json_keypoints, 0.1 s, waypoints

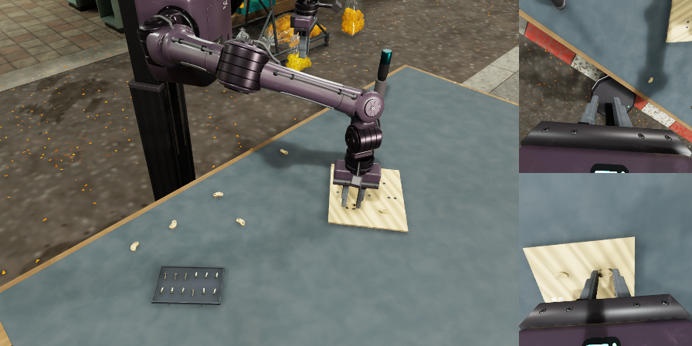R 598 -273 27, 0 1 -100, -99 -14 0, 26. L 362 121 249, 0 0 -100, 0 -100 0, 26. Base. Camera 617 -1091 772, -24 73 -64, 95 31 -1
{"right": {"points": [598.0, -274.4, 147.4, 621.1, -270.3, 27.5, 575.6, -276.6, 27.3]}, "left": {"points": [362.1, 121.5, 369.0, 362.3, 98.2, 249.0, 362.1, 144.7, 249.0]}, "base": [0.0, 0.0, 0.000]}

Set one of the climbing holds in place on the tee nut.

{"right": {"points": [597.3, -275.2, 143.8, 619.1, -271.3, 23.9, 576.2, -277.3, 23.7]}, "left": {"points": [363.3, 120.5, 368.6, 363.4, 97.3, 248.6, 363.4, 143.7, 248.6]}, "base": [-0.2, -0.3, 0.000]}
